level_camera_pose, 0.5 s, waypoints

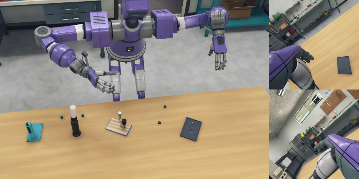R -82 1006 1029, 99 12 -3, -2 -12 -99, 96, tips 15 -12 123, 21 106 124, 4 106 125, -13 107 122. L 449 984 1170, 0 100 0, -17 0 99, 96, tips 15 12 123, 21 -106 124, 4 -106 125, -13 -107 122. Base. Camera 1362, 2 72 69, 100 -3 0
R480751507599512497498488401096t500500500i500500500m500500500r500500500 L612746542500600500483500599096t500500500i500500500m500500500r500500500 B500500500

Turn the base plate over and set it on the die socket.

R447764492575554461466481408096
